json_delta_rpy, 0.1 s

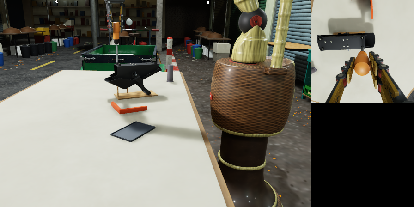R 697 -39 354, -1 0 -100, 91 41 -1, 36. Base. Camera 457 1288 400, 3 -95 -31, -100 -3 1

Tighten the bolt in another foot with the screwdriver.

{"arm": {"grip": 0.15}}
